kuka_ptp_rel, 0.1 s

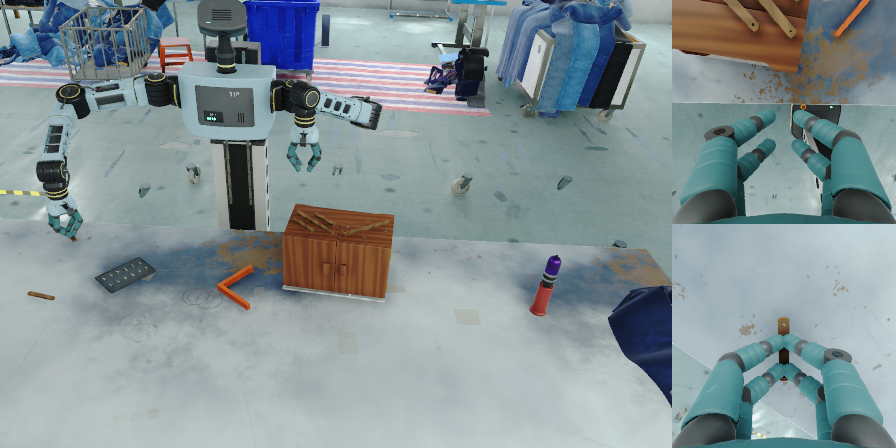R joints 82 76 -102 87 -91 70 -125, 450 -467 803, 0 0 -100, 72 -69 0, 0, tips 18 -6 129, 19 6 130, -19 6 130, -19 -6 130. L joints 83 67 -58 115 -81 115 -41, 402 289 1060, 0 0 -100, 0 -100 0, 17, tips 18 17 131, 19 -17 131, -19 -17 131, -19 17 131. Torso joints 663. Base. Camera 1866 372 1832, -83 1 -56, -1 100 5

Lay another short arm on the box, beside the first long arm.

R: SET_thumb({thumb_x 0.0, thumb_y 1.0, thumb_z -1.0})
R: SET_middle({middle_x 0.0, middle_y -1.0, middle_z -1.0})
R: SET_ring({ring_x 0.0, ring_y 1.0, ring_z -1.0})
L: GRIP(18.0)
